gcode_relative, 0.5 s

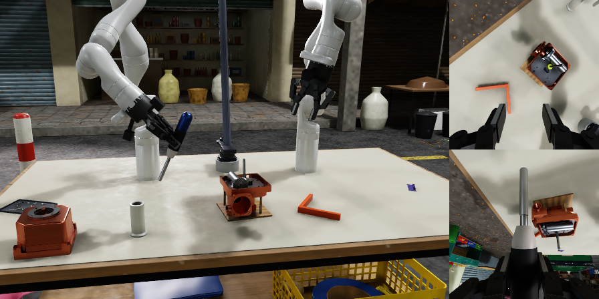R 503 -238 257, 18 69 -70, -98 21 -5, 32. L 486 149 328, -1 -30 -95, -65 -73 24, 48. Camera 1592 -265 513, -96 15 -25, 16 99 0

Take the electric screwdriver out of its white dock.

T1 G91 G1 X-20.0 Y53.9 Z13.1 A-8.5 B4.6 C9.6 S0.0
T2 G91 G1 X-3.1 Y-109.0 Z26.8 A-6.6 B8.3 C17.4 S54.1
